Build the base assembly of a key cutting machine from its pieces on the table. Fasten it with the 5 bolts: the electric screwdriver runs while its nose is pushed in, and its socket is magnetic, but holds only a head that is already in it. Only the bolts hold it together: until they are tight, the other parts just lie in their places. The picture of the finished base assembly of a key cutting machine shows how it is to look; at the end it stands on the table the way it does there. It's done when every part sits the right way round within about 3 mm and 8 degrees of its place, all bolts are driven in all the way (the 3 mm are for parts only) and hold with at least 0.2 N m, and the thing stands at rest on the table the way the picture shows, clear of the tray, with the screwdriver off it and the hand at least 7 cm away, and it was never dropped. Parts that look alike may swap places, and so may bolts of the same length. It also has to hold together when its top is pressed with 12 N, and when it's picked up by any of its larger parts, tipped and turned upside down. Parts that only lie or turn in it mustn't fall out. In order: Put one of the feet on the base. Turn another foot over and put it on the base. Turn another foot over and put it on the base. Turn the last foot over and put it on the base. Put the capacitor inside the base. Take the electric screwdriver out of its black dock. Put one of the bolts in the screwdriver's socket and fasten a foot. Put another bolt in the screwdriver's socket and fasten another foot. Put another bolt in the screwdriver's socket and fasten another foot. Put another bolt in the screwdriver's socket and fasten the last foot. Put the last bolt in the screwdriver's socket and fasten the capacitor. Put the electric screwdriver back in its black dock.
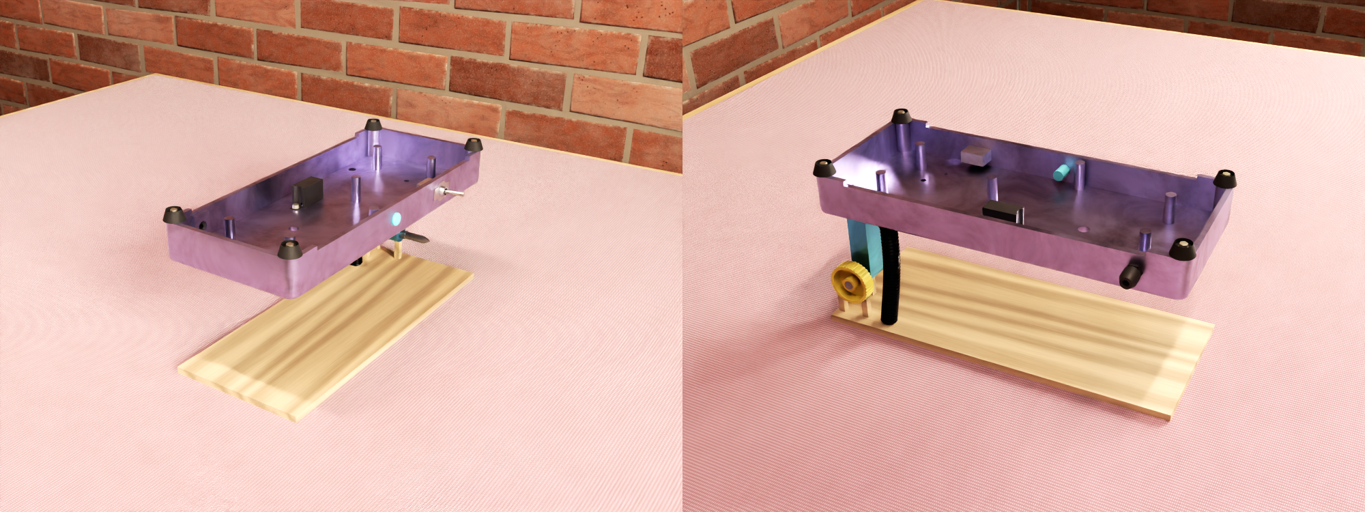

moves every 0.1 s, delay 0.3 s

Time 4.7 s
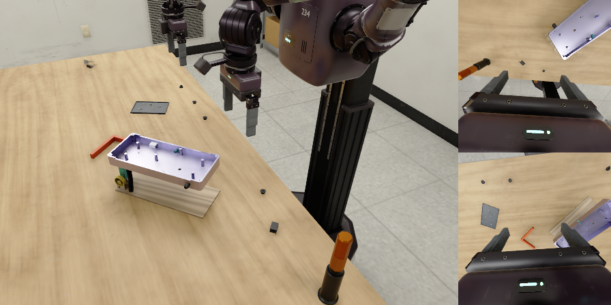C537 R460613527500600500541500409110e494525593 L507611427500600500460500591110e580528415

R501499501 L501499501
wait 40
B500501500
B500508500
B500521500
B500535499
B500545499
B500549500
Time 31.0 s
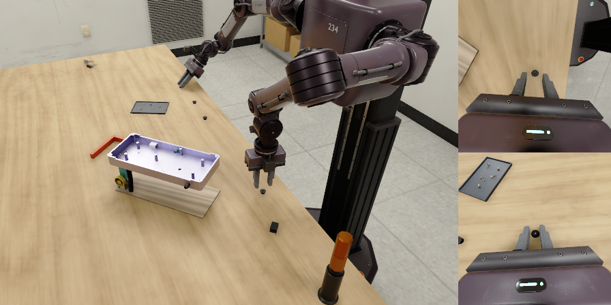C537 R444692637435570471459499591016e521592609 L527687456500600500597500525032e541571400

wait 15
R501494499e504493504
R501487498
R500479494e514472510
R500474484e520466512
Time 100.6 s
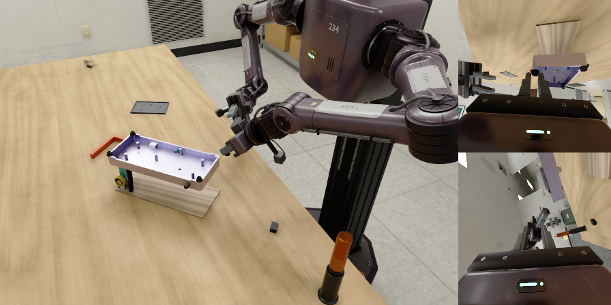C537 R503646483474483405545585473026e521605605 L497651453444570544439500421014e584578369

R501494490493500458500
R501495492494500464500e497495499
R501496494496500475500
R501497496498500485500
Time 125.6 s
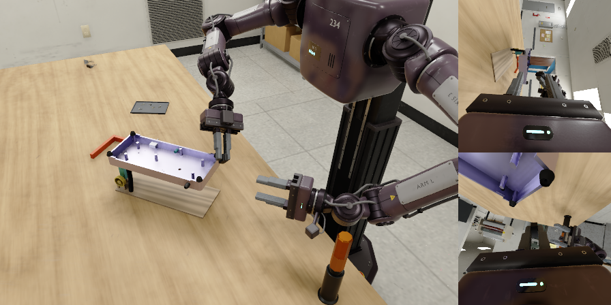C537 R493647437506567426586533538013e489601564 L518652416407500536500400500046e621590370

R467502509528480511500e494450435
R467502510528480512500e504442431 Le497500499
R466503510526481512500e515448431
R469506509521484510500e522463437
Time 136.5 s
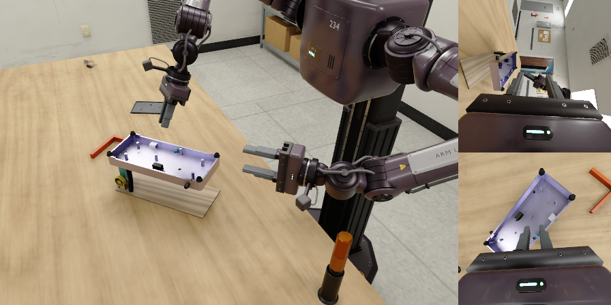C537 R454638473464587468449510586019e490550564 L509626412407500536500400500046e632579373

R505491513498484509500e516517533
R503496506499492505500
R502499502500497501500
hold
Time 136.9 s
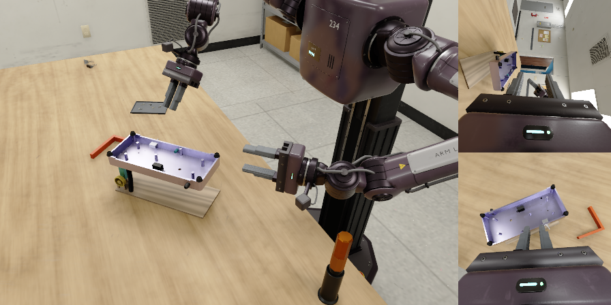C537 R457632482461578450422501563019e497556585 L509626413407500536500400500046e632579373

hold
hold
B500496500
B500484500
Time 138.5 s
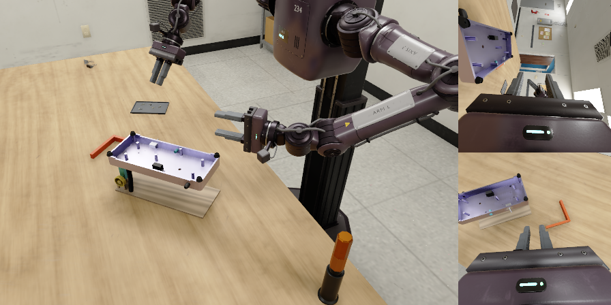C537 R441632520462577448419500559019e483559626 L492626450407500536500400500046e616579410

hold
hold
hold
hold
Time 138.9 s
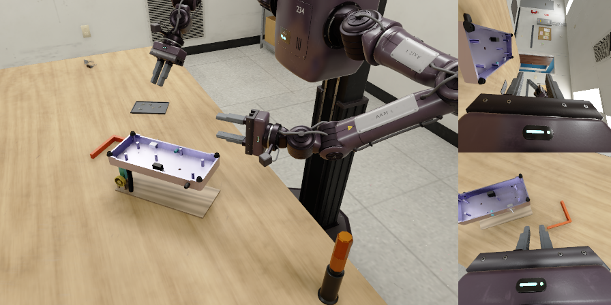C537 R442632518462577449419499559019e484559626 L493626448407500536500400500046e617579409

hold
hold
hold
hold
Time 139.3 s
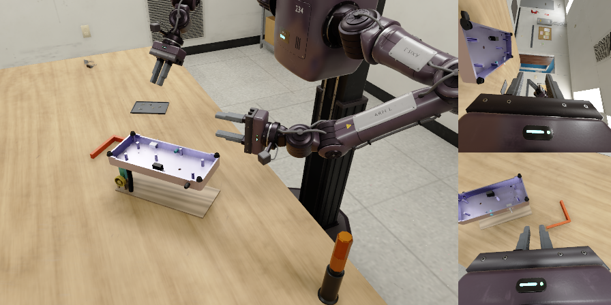C537 R441632519462577448419500559019e484559626 L493626449407500536500400500046e616579409

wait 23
R501501504 L504500500499500500500
R500504509502499499500 L509502497496501500500
R498509518504499498503 L518504491492502499505
R496514531506499497500 L530507484488503498500
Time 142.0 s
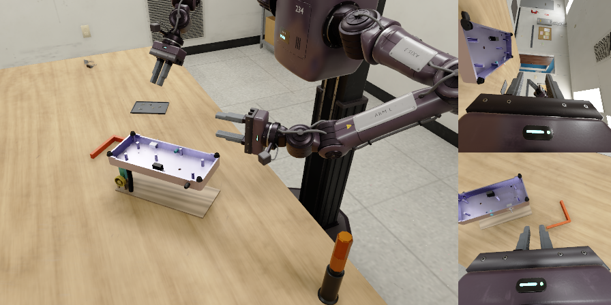C537 R441632519462577448419500559019e484559626 L493626449407500536500400500046e616579409

R494519540507498495500e510515516 L539510480484503498504
R492521543508497495500 L543511478482503498500
R490523544509497495496 L543512477482504497500
R490524543510498494500e505511507 L543514476482504497500
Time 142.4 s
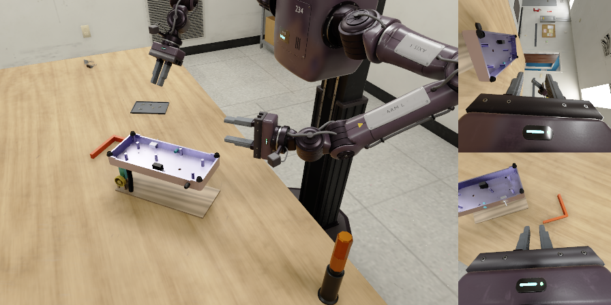C537 R440636527465581453418499558019e486562630 L501628444408506538499401511046e624574413

R491524543510498494492 L543515476481504498503
R491522544509498495500 L543513477481504498500
R490522545509498495496 L543512477482504497505
R490523545510497494500 L542512476481504497500
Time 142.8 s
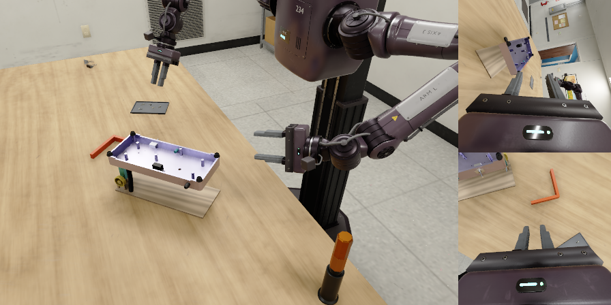C537 R436646546474589463416499554022e490568635 L520634434410520539496408539050e636564423

R489523543510497495500 L540513473481504497500
R490523544509498495500 L537514469481504498500
R491521544509498495500 L535514465481505498500
R492521544510497495500 L533515463481504497500
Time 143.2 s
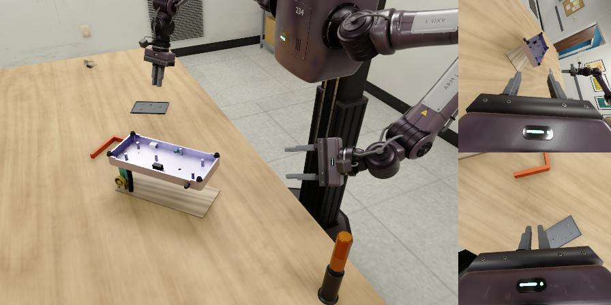C537 R431658568485596476413499550012e490570636 L541640421414536536496426567055e640552432

R492520543510497495497e490505491 L530515460481504497505
R492519542509498495507 L527514457482504497500
R494517537507499496500e492507492 L525513455482503498503
R495510524505499498500 L523513456482503498500
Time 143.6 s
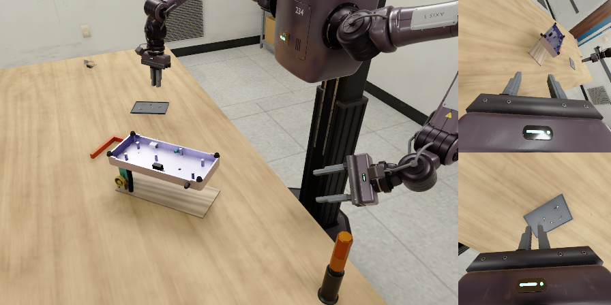C537 R427668588494599490411499546012e488572633 L556647405418549528499449586055e637550430

R498505514503499499500 L523514456481503497500
L523514456481503497500
L517514461483503498500
R501499500 L504513469487503498500
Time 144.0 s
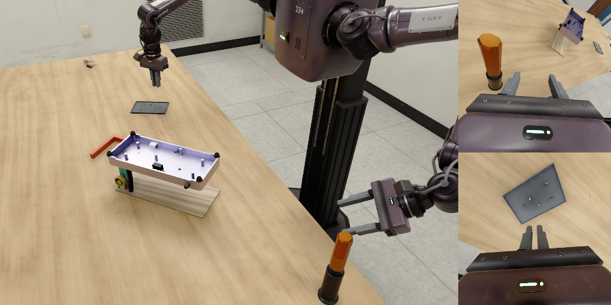C537 R424674601499600499410500544009e485574631 L565653387420557520503471596058e635552427

L493511480491501499500
L487507492495500499500
L489502500
L495500502
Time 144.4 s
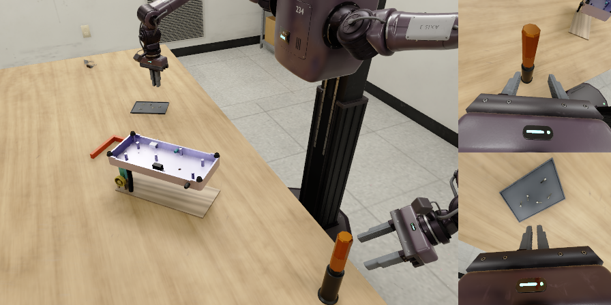C537 R424675602500600500410500544009e485574631 L572659370423563509508496600058e632557422

hold
hold
hold
hold
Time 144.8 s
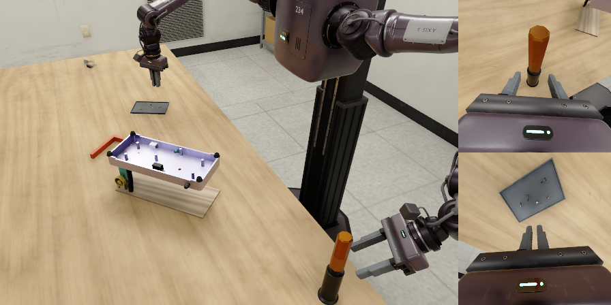C537 R424675602500600500410500544009e485574631 L567661367424564506508500600058e630559420

hold
L500499501500500500503
L496499501
L492499502500500500493
L486499502
L481499501499500501485
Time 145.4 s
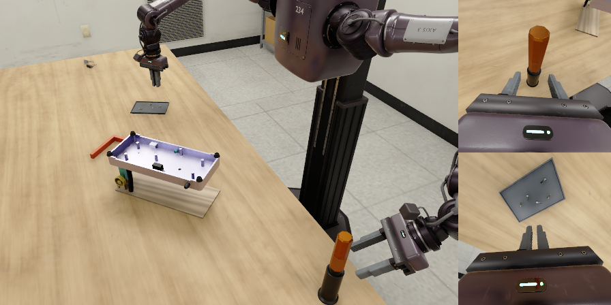C537 R424675602500600500410500544009e485574631 L567661367424564506508500600058e630559420

L482500502
L485500502500500500481
L488499501
L491499501
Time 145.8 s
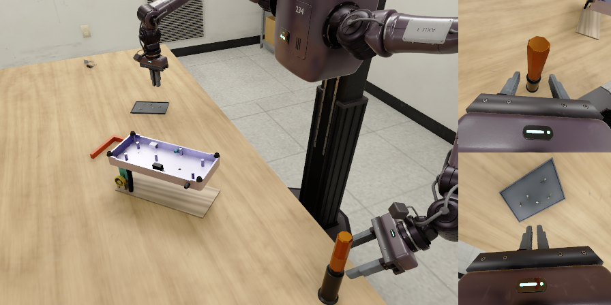C537 R424675602500600500410500544009e485574631 L560661368423564506508500600057e629560419

L495499501
hold
hold
L501499501500500500460
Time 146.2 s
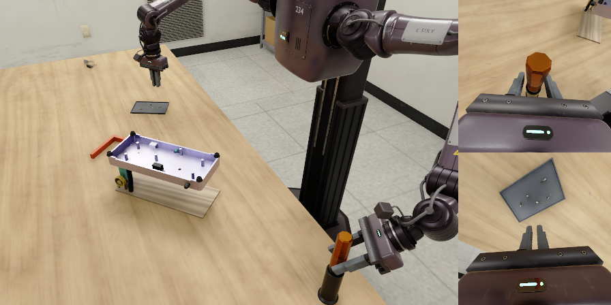C537 R424675602500600500410500544009e485574631 L555661368424564506508500600042e628560418

L501499501500500500460
L501499501500500500460
hold
L500500501500500500490
L500500501500500500490
L500500501500500500490
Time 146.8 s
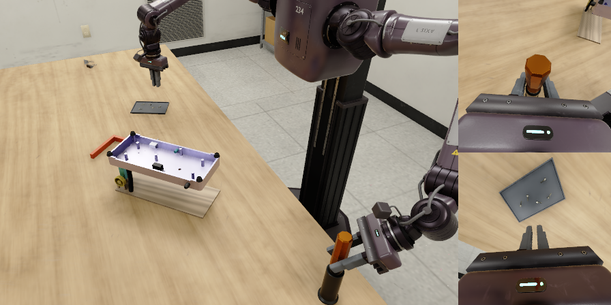C537 R424675602500600500410500544009e485574631 L555661368424564506508500600030e628560418

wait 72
Le505505502
hold
R500500498 L500496501e505502503
R499502494500501500500 L500489501
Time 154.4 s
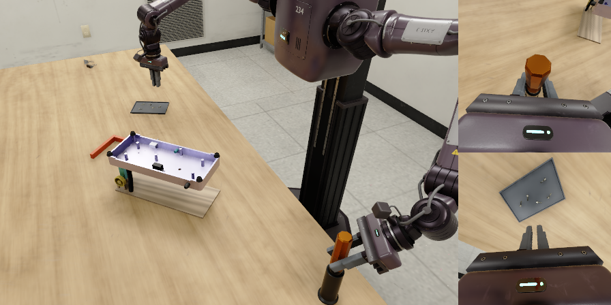C537 R424675602500600500410500544009e485574631 L555661368424565506508500600030e628560418

R498505487500503500500 L500477501
R497509479500504500500 L501465501
R497513476500504500500 L501458501
R498517481500503500500 L501457501
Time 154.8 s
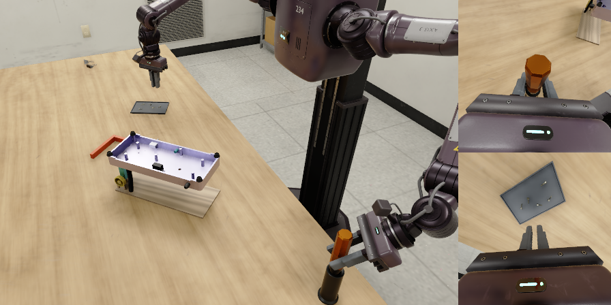C537 R424675600500600500411500545009e484574630 L554658368424564506508500600030e631560420

R499517489500502500500 L499458503
R500514496 L496459506
R501508500 L487464514500501501500
R501503501 L475474524500502501500
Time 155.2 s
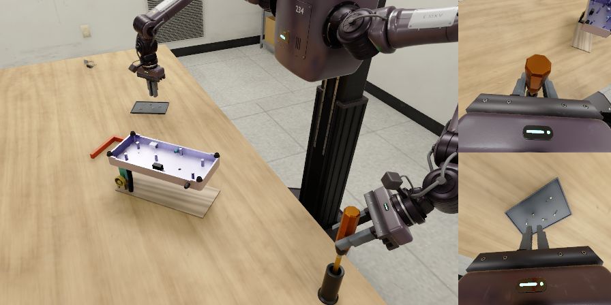C537 R422683590500600500413500550009e478577622 L554639368424565506508500600030e635550428

L466484530
L464490533500502500500
L464491534500503500500
L464491535500503501500
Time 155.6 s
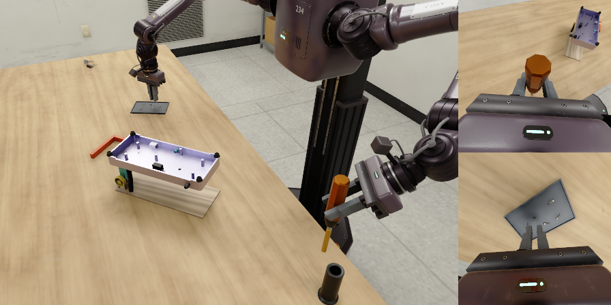C537 R422685590500600500413500550009e478578621 L546628376424564507509500600030e637545432

L465492535500502501500
L463492535500502500500
L462490534500502500500
L463490534500502500500
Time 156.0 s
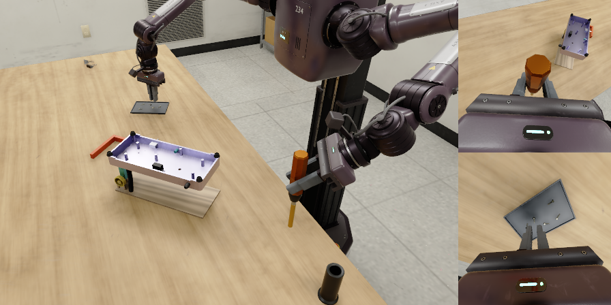C537 R422685590500600500413500550009e478578622 L527624393424564510513500599030e636545431

L464490533500503501500
L464490533500503501500
L463491533500502500500
L462491533500502500500
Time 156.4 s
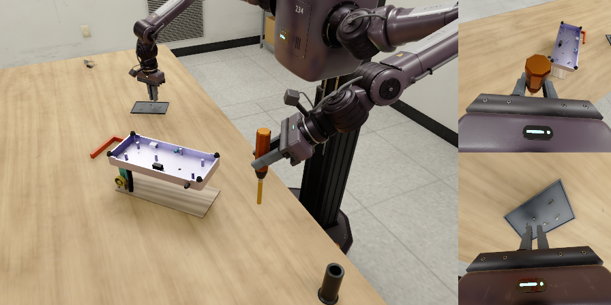C537 R422685590500600500413500550009e478578622 L510621408424564513517500599030e631549425

L462491533500502500500
L465492532500502501500
L468494533500502501500
L469495537500502500500e446572483
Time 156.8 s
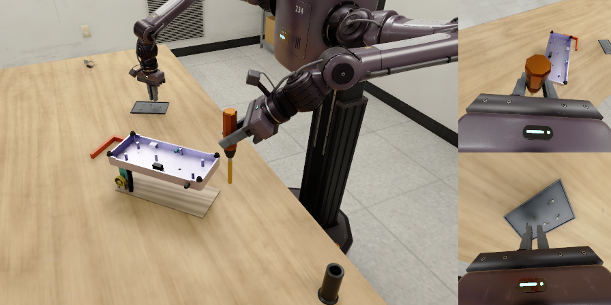C537 R422685590500600500413500550009e478578622 L493617423425565515520500598030e621563413

L470497541500502500500
L472499544500503501500
L474501545500503501500e445528501
L476502545500502500500
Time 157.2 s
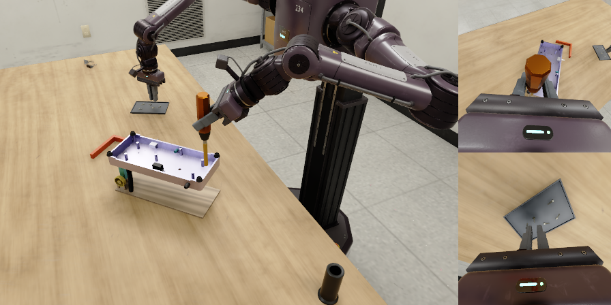C537 R422685590500600500413500550009e478577622 L480616436425564517522500597030e605585406

L478503545500502500500
L479503545500502500500
L480504544500502500500
L479504544500503501500
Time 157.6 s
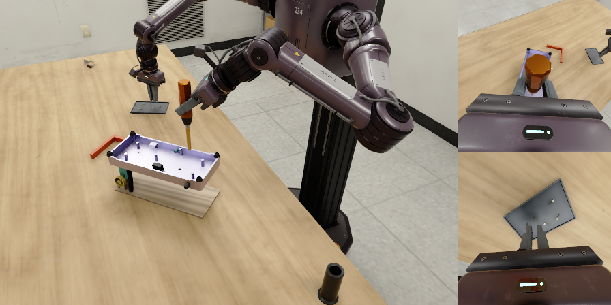C537 R422685590500600500413500550009e478578622 L467618459426564520526500596030e576602408

L478504544
L477503544500502500500
L477502545500502500500
L478501545501502501500e464499526
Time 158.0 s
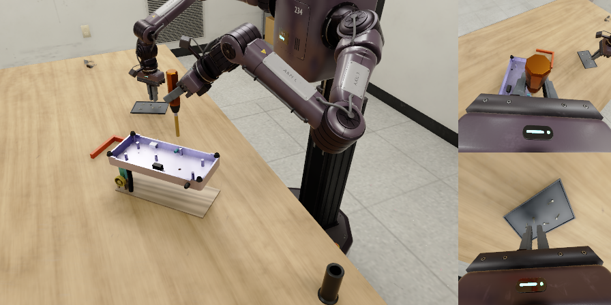C537 R422685590500600500413500550009e478578622 L458620476427564522529500596030e561606413

L478500545501502501500
L479501543500503500500
L481504540
L485509533501501501500
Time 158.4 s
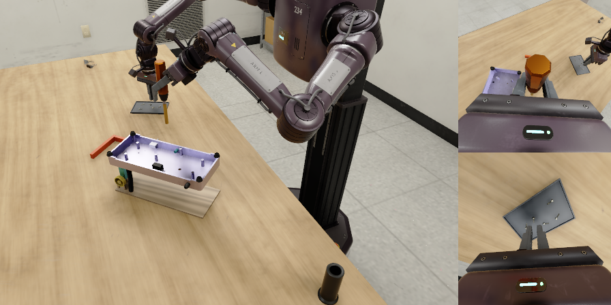C537 R422685590500600500413500550009e478578622 L447622497427564525532500595030e543607425

L491512522501501501500
L497514509
L501511501
L502505499
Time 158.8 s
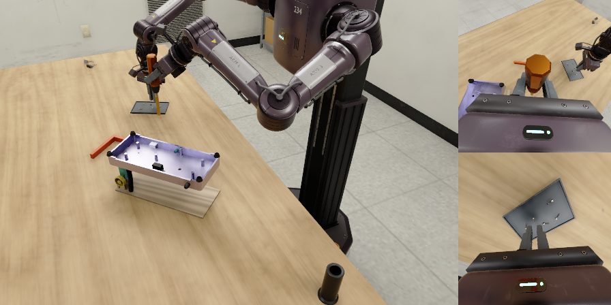C537 R422685590500600500413500550009e478578622 L438625514428564527535500594030e531607437

hold
hold
hold
L502498499
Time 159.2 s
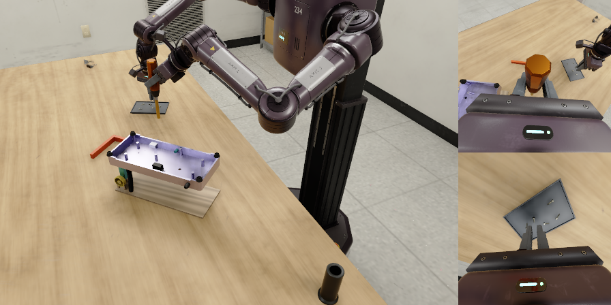C537 R422685590500600500413500550009e478578622 L438629515428564527535500594030e531609438

hold
hold
hold
hold
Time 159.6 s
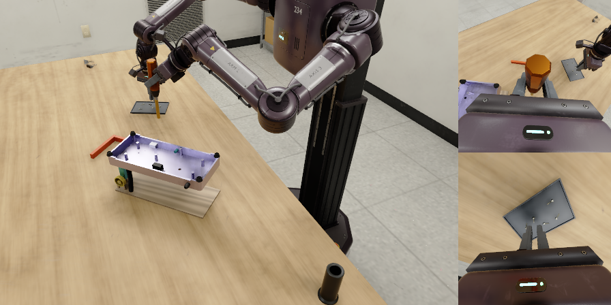C537 R422685590500600500413500550009e478578622 L438629515428564527535500594030e531609438

R501501500
R501504499500501500500
R502507498
R503510498500501500500
R503510499
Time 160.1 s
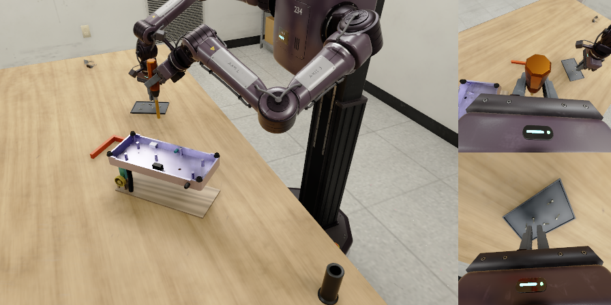C537 R422686590500600500414500550009e478578622 L438629515428564527535500594030e531609438

R501508500
R501505500
hold
hold
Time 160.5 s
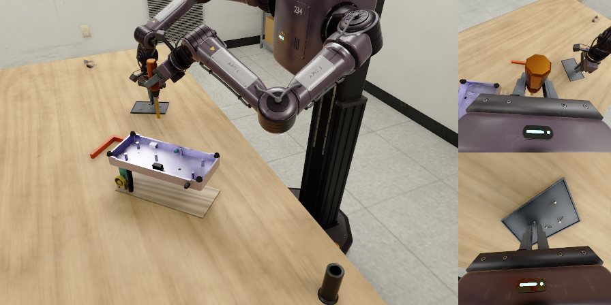C537 R422691589500600500414500551009e477580620 L438629515428564527535500594030e531609438

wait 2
R501499500
R501501500
R501503499
R501503499
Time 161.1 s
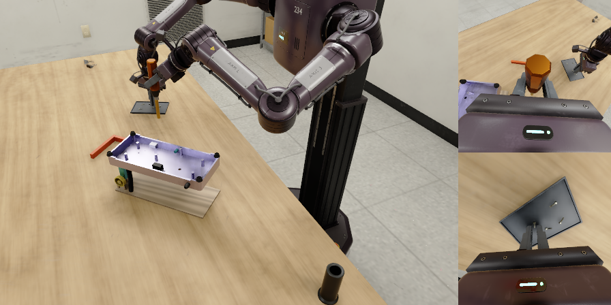C537 R422692589500600500414500551009e477581620 L438629515428564527535500594030e531609438

R501503500500501501500
R502503500
R502499500500500500500
hold
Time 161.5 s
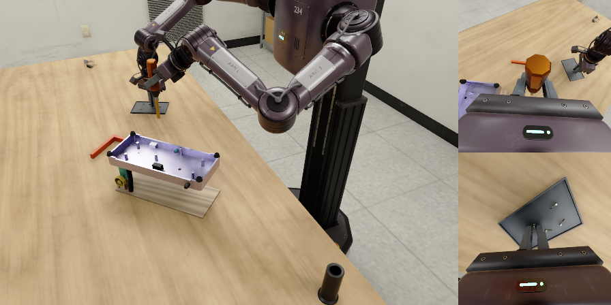C537 R422693589500600500414500551009e477581619 L438629515428564527535500594030e531609438

hold
hold
hold
hold
